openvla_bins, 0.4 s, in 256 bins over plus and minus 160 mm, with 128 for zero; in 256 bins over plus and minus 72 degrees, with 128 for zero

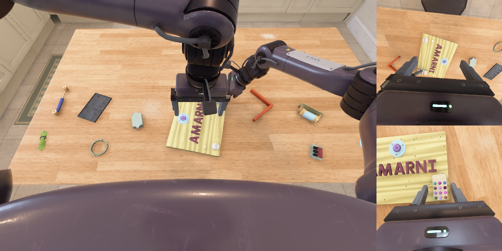R 147 -145 778, -49 32 81, 19 -87 45, 58. L 29 -40 468, 0 47 88, -100 0 0, 110. Base. Head 0 62. Camera 687, 0 -47 -89

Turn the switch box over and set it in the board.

130 126 124 128 128 129 135 128 128 128 128 128 128 255 128 128 128 128 128
